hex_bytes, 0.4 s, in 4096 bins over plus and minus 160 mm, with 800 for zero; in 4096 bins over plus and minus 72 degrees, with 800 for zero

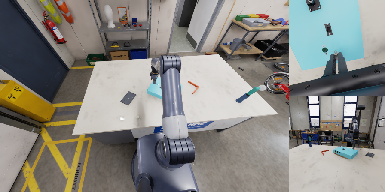R 102 685 661, 4 100 -3, -39 -1 -92, 9. Base. Head -6 54. Camera 801, 0 81 59, 100 0 0

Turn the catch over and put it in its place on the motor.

B064888488027FF838F04800800800800800
